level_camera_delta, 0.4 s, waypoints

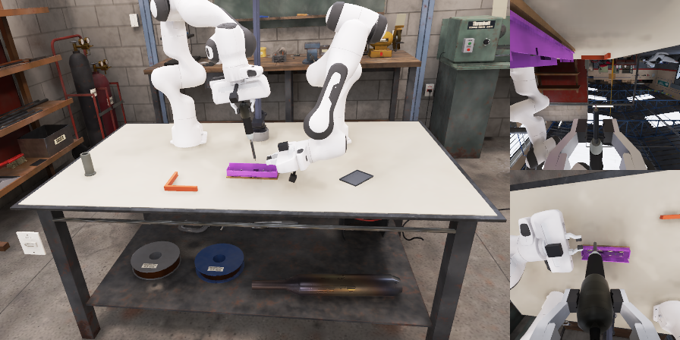R -57 368 1274, 14 99 -3, -97 14 19, 35. L 26 567 1268, -97 23 12, -13 0 -99, 18. Camera 674, -2 43 90, 100 5 0

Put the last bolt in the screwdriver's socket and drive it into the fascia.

R500499500500500500465 L505500499500500500500
